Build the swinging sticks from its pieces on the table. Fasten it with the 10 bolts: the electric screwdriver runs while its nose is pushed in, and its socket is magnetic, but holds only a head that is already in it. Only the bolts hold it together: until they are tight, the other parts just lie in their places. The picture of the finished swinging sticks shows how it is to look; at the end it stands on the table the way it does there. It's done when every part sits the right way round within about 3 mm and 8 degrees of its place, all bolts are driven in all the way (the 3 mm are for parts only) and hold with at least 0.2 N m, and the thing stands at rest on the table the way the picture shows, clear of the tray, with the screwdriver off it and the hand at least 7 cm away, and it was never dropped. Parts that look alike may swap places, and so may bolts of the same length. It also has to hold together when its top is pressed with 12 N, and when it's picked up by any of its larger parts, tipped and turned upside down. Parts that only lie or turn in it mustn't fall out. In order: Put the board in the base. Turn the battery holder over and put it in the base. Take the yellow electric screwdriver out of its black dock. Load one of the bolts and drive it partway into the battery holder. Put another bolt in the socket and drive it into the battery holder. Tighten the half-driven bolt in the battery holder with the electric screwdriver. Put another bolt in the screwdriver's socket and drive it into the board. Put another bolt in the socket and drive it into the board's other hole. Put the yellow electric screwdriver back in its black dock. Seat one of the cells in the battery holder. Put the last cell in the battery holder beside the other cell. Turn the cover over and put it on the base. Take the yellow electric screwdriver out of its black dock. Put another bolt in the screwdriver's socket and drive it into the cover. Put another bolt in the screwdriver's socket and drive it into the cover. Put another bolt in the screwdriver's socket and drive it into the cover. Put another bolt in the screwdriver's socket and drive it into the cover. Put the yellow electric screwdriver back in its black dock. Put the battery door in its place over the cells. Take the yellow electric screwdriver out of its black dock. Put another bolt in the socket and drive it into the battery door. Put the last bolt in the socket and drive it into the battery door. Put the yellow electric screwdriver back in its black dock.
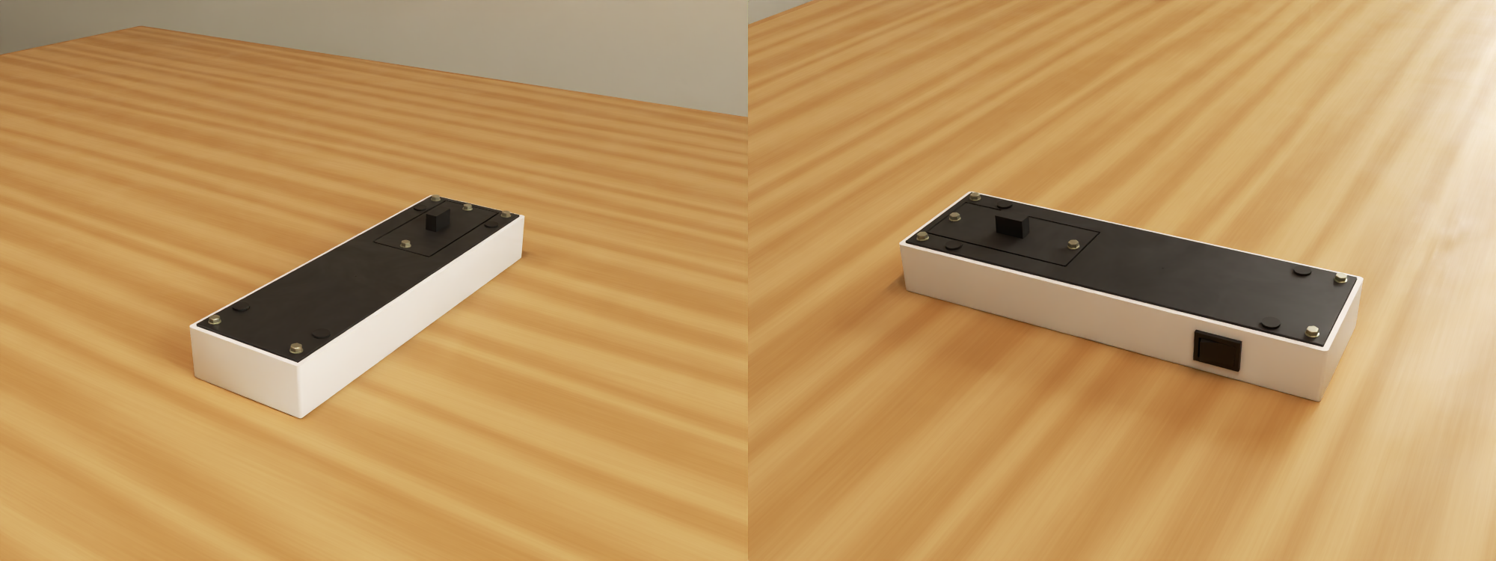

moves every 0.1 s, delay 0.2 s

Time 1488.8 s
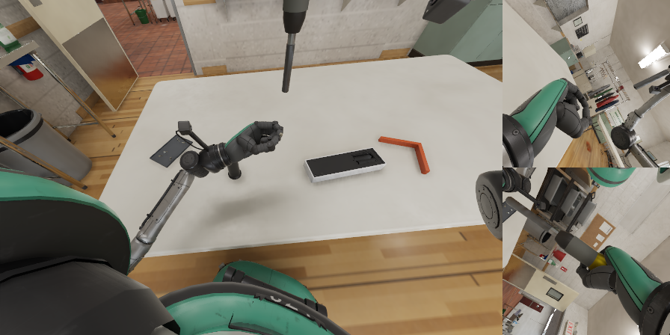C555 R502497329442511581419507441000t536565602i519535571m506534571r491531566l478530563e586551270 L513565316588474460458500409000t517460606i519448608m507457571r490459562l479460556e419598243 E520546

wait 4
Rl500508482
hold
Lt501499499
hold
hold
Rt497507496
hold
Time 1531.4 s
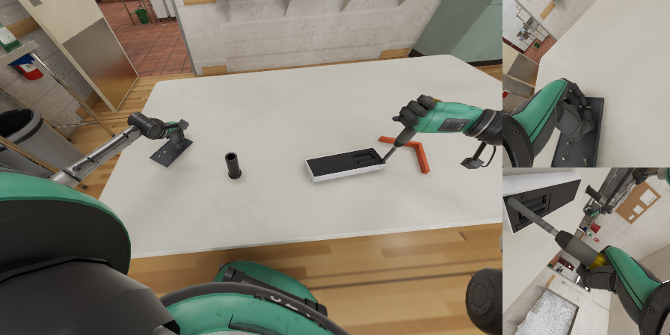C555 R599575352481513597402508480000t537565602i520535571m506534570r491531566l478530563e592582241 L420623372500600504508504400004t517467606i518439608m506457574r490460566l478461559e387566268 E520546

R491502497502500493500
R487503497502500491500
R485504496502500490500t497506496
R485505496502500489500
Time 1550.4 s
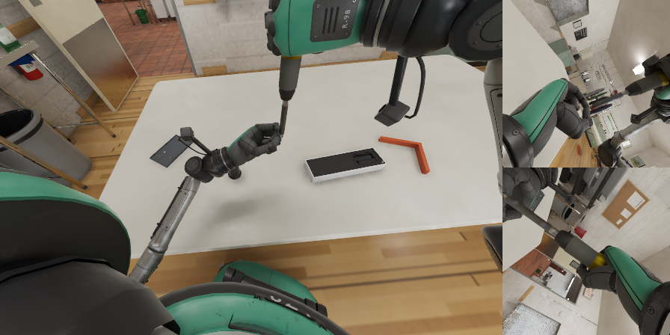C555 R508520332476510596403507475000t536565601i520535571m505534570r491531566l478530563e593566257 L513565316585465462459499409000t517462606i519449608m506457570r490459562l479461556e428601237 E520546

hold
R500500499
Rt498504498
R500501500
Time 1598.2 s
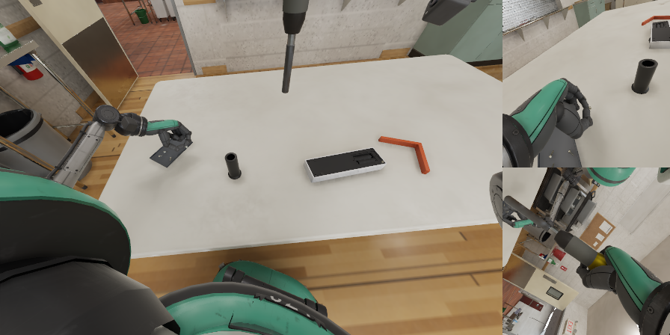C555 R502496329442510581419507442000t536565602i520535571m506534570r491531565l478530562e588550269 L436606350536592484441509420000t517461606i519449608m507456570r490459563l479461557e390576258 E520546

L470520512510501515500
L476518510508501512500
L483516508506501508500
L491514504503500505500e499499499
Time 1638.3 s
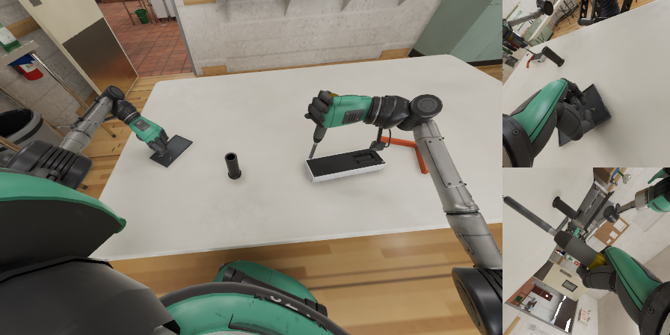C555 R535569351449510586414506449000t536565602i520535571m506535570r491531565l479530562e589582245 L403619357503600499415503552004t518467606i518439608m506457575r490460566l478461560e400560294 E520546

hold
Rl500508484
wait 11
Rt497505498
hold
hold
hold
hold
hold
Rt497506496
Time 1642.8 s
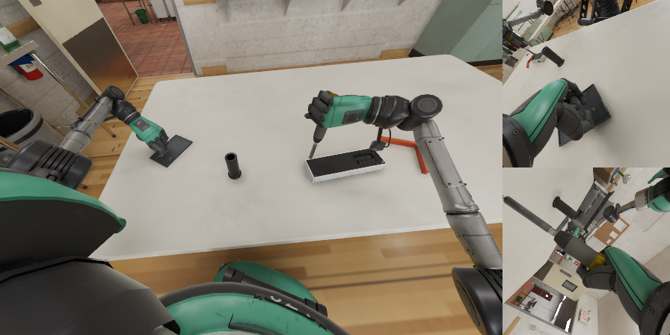C555 R535569351449510586414506449000t536565602i520535571m506535570r491531565l478530562e589582245 L403619357503600499415503552004t518467606i518439608m506457575r490460566l478461560e400560294 E520546

hold
hold
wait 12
Rm499510487
hold
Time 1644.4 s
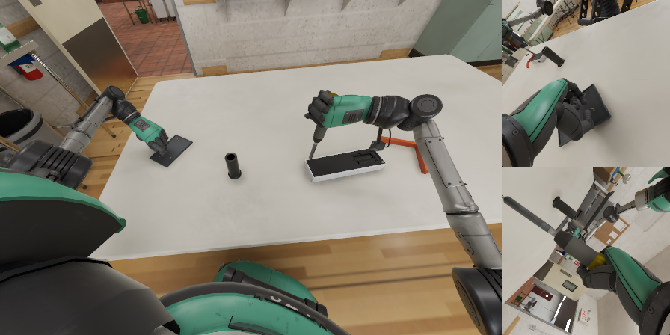C555 R535569351449510586414506449000t536565602i520535571m506535570r491531565l478530562e589582245 L403619357503600499415503552004t518467606i518439608m506457575r490460566l478461560e400560294 E520546

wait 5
Rm500510487
hold
hold
hold
R500500500
R500501500
R500503500r499512488
R500503499
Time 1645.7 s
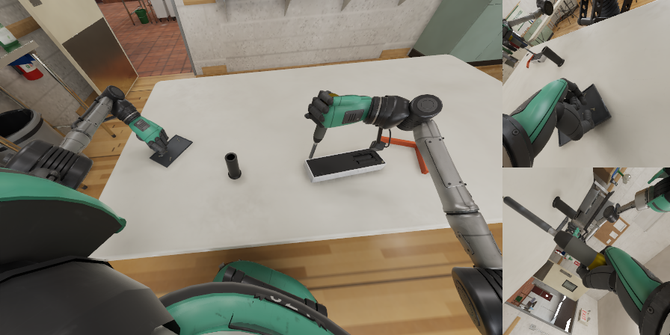C555 R535569351449510586414506449000t536565602i520535571m505535570r491531565l478530562e589582245 L403619357503600499415503552004t518467606i518439608m506457575r490460566l478461560e400560294 E520546

R500503499
hold
R500501500
R499501500
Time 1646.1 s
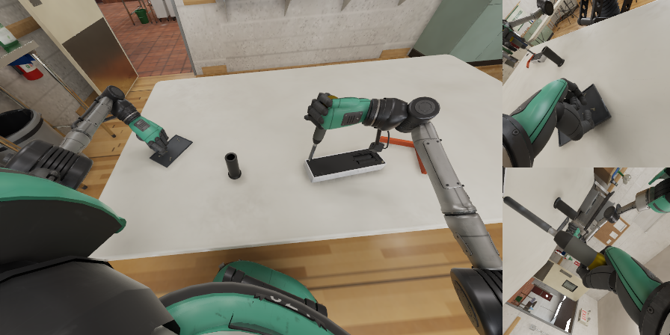C555 R535570351449510586414506449000t536565602i520536571m505535570r491531565l478530562e588582244 L403619357503600499415503552004t518467606i518439608m506457575r490460566l478461560e400560294 E520546

Rm500511487r499512487
hold
R500500499
hold
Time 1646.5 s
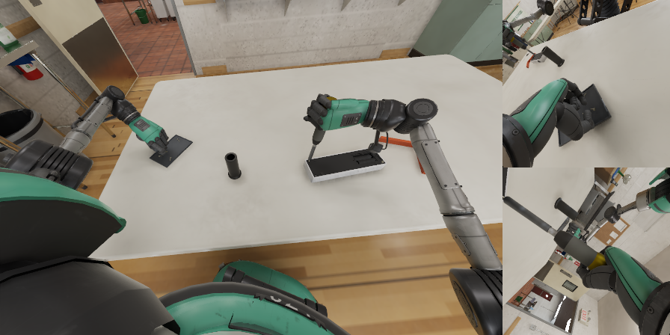C555 R535571352449510586414506449000t536565602i520536571m505535570r491531565l478530562e588582244 L403619357503600499415503552004t518467606i518439608m506457575r490460566l478461560e400560294 E520546

R500500499
R501500499l500509485
R500501500
R500501500
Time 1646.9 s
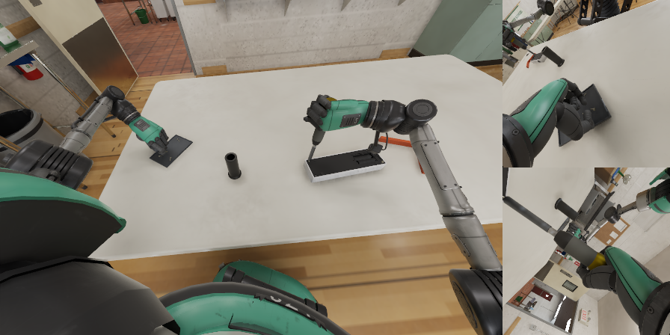C555 R535571351449510586414506449000t536565602i520536571m505535570r491531565l478530562e588583244 L403619357503600499415503552004t518467606i518439608m506457575r490460566l478461560e400560294 E520546

hold
R500500500r498511487
R500501500
hold
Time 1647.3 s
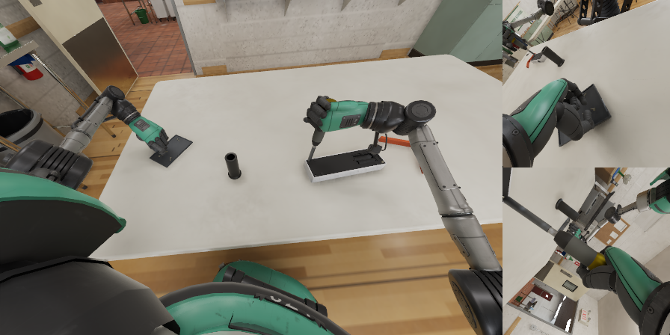C555 R535572351449510586414506449000t536565602i520536571m505535570r491531565l478530562e588583244 L403619357503600499415503552004t518467606i518439608m506457575r490460566l478461560e400560294 E520546

R500501499
hold
R500499500
R500499500l500508485
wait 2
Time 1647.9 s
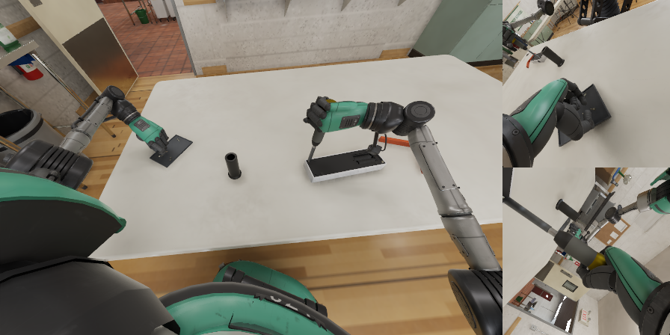C555 R535573352449510586415507449000t536565602i520536571m505535570r491531565l478530562e588583244 L403619357503600499415503552004t518467606i518439608m506457575r490460566l478461560e400560294 E520546

Rr499511486
hold
Rt498505496
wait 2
R500501500
R499503500t498504498
R499504500m500511488
R499504501
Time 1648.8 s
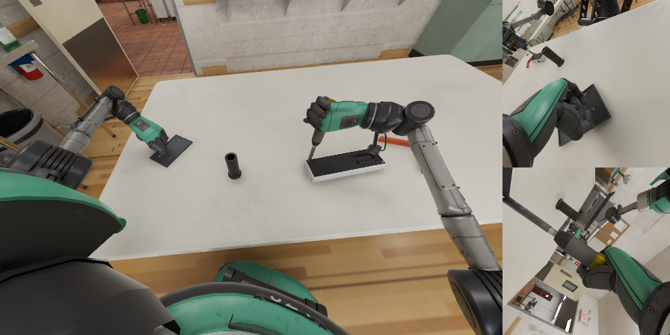C555 R535573352449510586414506449000t536566601i520535571m505535570r491531565l478530562e588583244 L403619357503600499415503552004t518467606i518439608m506457575r490460566l478461560e400560294 E520546

hold
R500504501
hold
Rt497504498r499512487
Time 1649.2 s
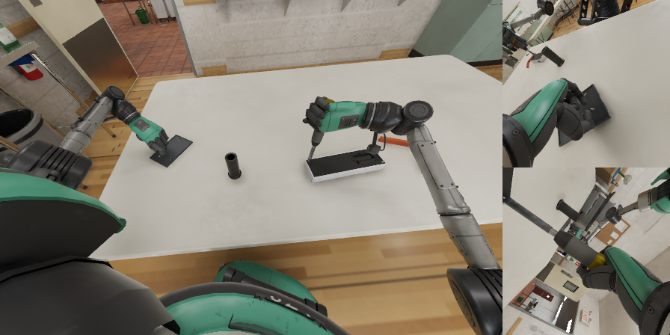C555 R534573352449511585415507448000t536566601i520535571m506535570r491531565l478530562e588583245 L403619357503600499415503552004t518467606i518439608m506457575r490460566l478461560e400560295 E520546

hold
R500504501
R499504500t498504499
Ri502508486
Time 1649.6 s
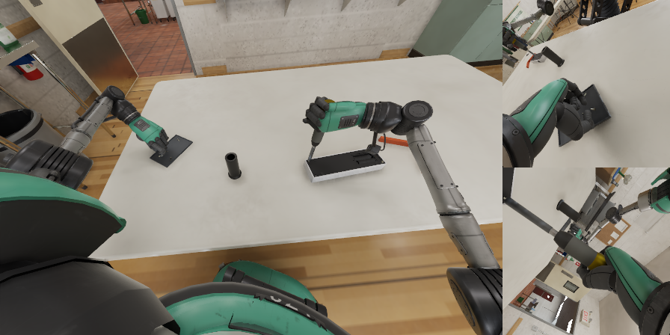C555 R534573352449511585415507448000t536566601i520536571m506535570r491531565l478530562e588583245 L403619357503600499415503552004t518467606i518439608m506457575r490460566l478461560e400560295 E520546

R500504499
hold
R501504500
R501504501
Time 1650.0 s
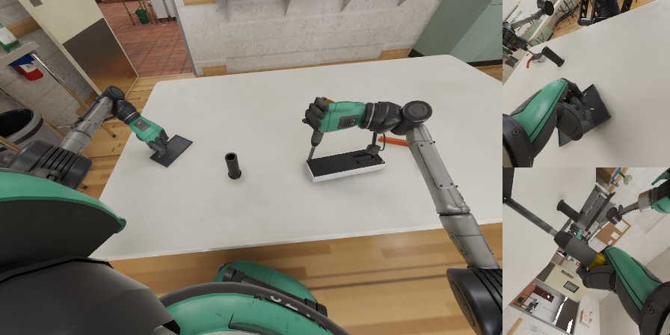C555 R534574352449512585415507448000t536565603i520535571m506535570r491531565l478530562e587583245 L403619357503600499415503552004t518467606i518439608m506457575r490460566l478461560e400560295 E520546

R500504501t497505497
hold
R500504500
Rt498505497l499508485
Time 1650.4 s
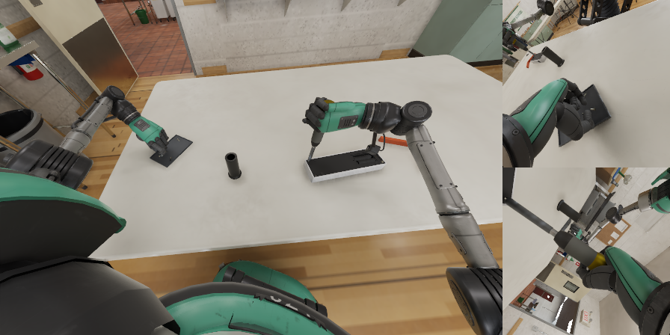C555 R534574352449512585415507448000t536565603i520536571m506535570r491531565l478530562e587583245 L403619357503600499415503552004t518467606i518439608m506457575r490460566l478461560e401560295 E520546

hold
hold
Rt498505496m500510487
Rl500508485
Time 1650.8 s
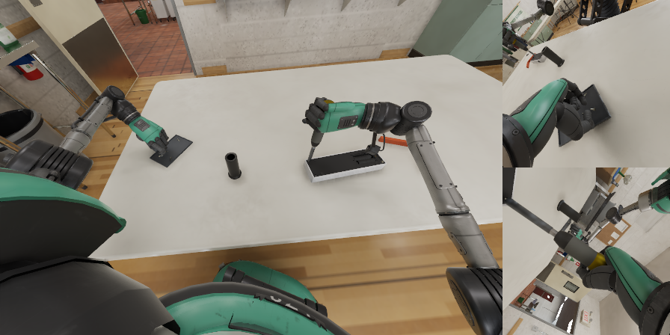C555 R534574352449512585415507448000t536565602i520535571m506535570r491531565l478530562e587583245 L403619357503600499415503552004t518467606i518439608m506457575r490460566l478461560e400560295 E520546

Re467519501
hold
R500507501
R501508502
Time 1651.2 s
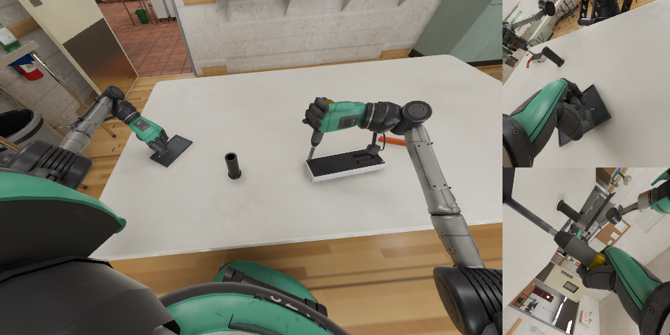C555 R534574352449511585415506448000t536566601i520535571m506535570r491531565l478530562e584585245 L403619357503600499415503552004t518467606i518439608m506457575r490460566l478461560e400560295 E520546

R502511502t498505498
R502512502
R501513502l501509484
R501514502
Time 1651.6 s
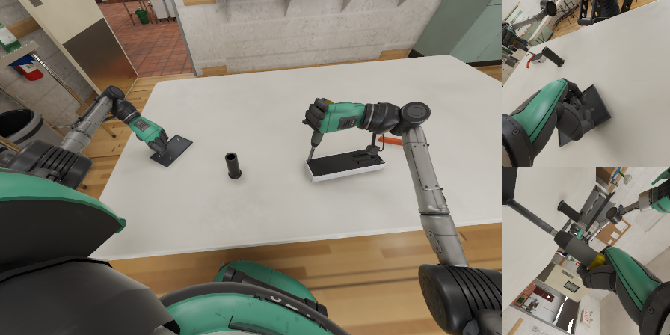C554 R535574353449512585415506448000t536566601i520535571m506535570r491531565l478530562e579587246 L403619357503600499415503552004t518467606i518439608m506457575r490460566l478461560e400560295 E520546

R502515502
R502515501
R502515501
hold
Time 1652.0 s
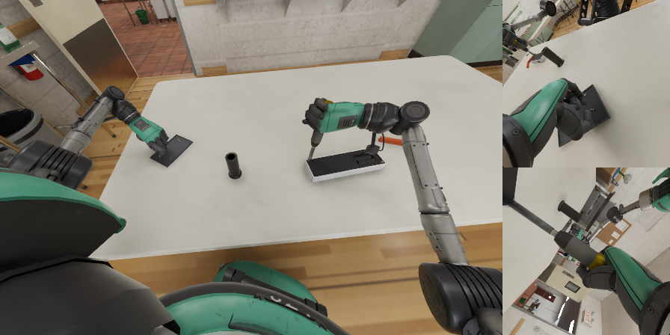C554 R535575354450513585414506449000t537565602i520536571m506535570r491531565l478530562e580586247 L404619357503600499415503552004t518467606i518439608m506457575r490460566l478461560e401560295 E520546

Rt497505497
hold
hold
hold
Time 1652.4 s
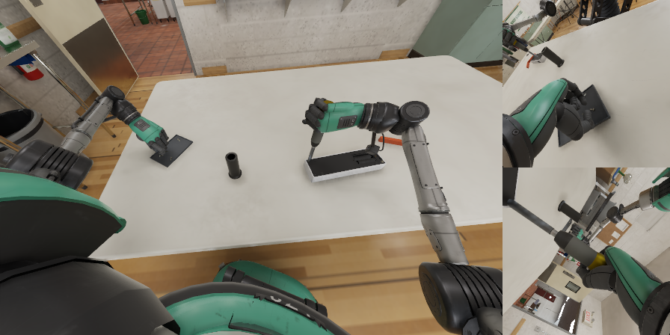C554 R535575354450513585414506449000t536565602i520536571m506535570r491531565l478530562e580586247 L404619357503600499415503552004t518467606i518439608m506457575r490460566l478461560e401560295 E520546

hold
Re487509495
Rl500508485
R501515501
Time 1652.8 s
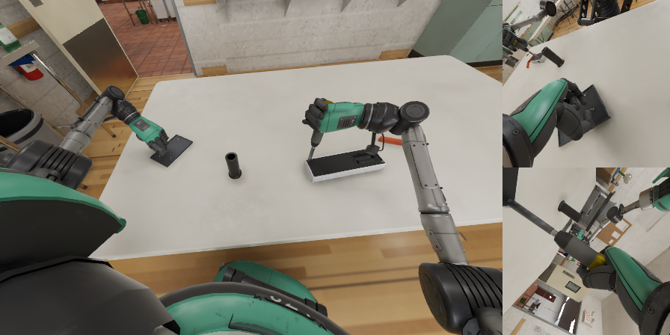C554 R535575354450513585414506449000t536565602i520536571m506535570r491531565l478530562e580586247 L404619357503600499415503552004t518467606i518439608m506457575r490460566l478461560e401560295 E520546

hold
hold
Rm500511488
hold
